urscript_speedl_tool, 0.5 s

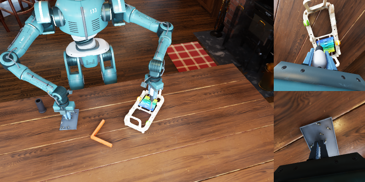R -389 1056 785, 0 100 0, 100 0 0, 7. L 111 907 845, 0 100 -1, -54 0 84, 34. Base. Camera 1074, 2 72 69, 100 -2 0

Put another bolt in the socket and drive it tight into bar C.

speedl(in_tool([0.000, 0.000, 0.006, 0.00, 0.00, 0.00]), a=5) # right
rq_move(235) # right
speedl(in_tool([0.001, 0.000, -0.003, 0.00, 0.02, 0.00]), a=5) # left
rq_move(255) # left
set_base([0.000, 0.000, 0.000])
